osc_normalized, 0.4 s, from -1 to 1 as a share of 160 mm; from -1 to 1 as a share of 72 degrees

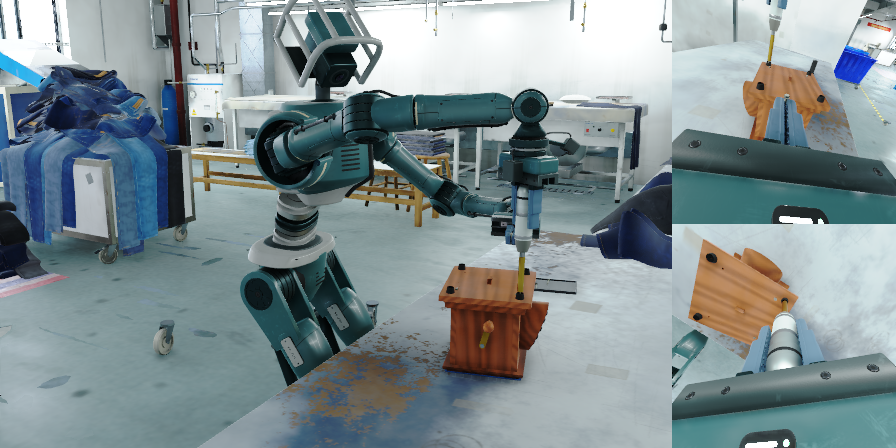R 602 -337 316, 1 0 -100, 77 -64 1, 31. L 529 -71 207, 9 -99 -9, -100 -9 0, 2. Base. Camera 816 -1626 623, -41 88 -24, 91 42 -2

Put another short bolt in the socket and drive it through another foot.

[0.005, -0.012, -0.004, 0.000, 0.000, 0.000, 1.00, 0.000, 0.000, 0.000, 0.000, 0.000, 0.000, 0.91, 0.000, 0.000, 0.000]
